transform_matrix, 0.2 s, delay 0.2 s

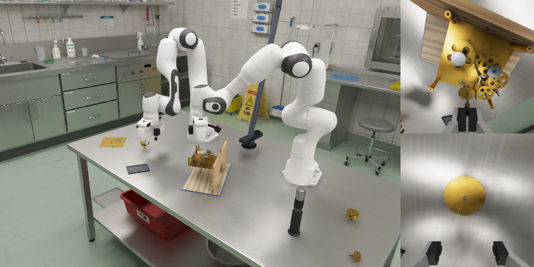R 394 -422 68, -1 0 -100, -98 -17 0, 66. L 409 -33 193, 0 0 -100, 67 75 0, 3. Camera 1508 967 858, -68 -62 -39, -68 73 3
right matrix: 0.175 -0.985 -0.005 0.394 -0.985 -0.175 0.003 -0.422 -0.004 0.005 -1.000 0.068; gripper: 0.066
left matrix: -0.745 0.667 0.003 0.409 0.667 0.745 -0.004 -0.033 -0.005 -0.001 -1.000 0.193; gripper: 0.003

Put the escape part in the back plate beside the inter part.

right matrix: 0.177 -0.984 -0.003 0.394 -0.984 -0.177 0.006 -0.421 -0.007 0.002 -1.000 0.068
left matrix: -0.745 0.667 0.009 0.409 0.667 0.745 -0.012 -0.032 -0.015 -0.003 -1.000 0.188; gripper: 0.000
